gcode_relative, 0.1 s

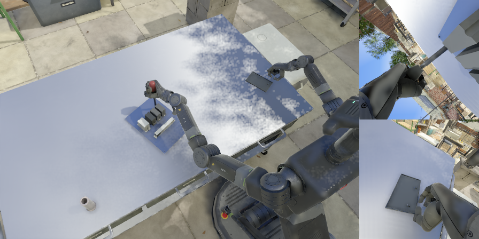R 576 -398 39, -10 23 -97, 98 18 -6, 2, tips 17 34 106, 18 60 108, 6 43 74, -10 40 66, -21 39 60. L 784 389 163, 49 86 -15, -84 51 18, 0, tips 35 -63 103, 20 -36 70, 6 -35 69, -9 -31 65, -22 -30 63. Base. Camera 28 654 1244, 41 -28 -87, -50 -86 4

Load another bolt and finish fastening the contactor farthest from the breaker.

T1 G91 G1 X0.0 Y0.0 Z0.0 A0.0 B0.0 C0.0 S2.6
T2 G91 G1 X-0.8 Y-0.1 Z-0.9
